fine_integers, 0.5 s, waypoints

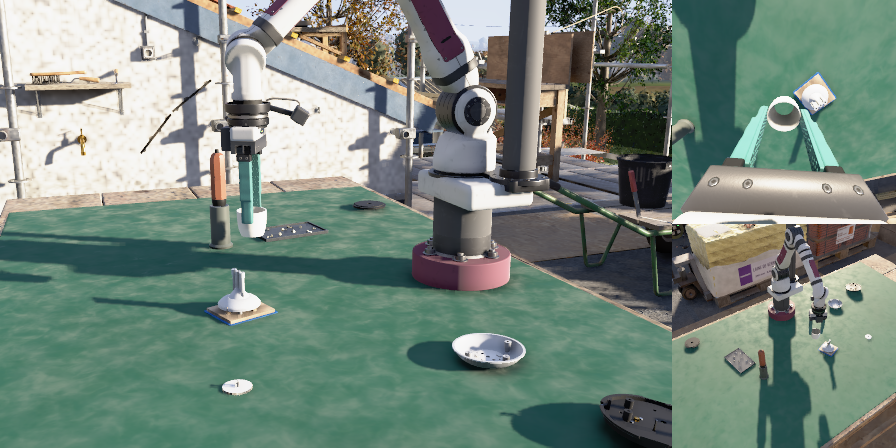R 365 -30 140, -1 -2 -100, 45 89 -2, 46. Camera 615 1044 391, -33 -91 -24, -94 34 -1
36501,-2963,14032,-7233,-30555,266,4590

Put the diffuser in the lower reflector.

40274,3280,11069,-3979,-31148,76,3592
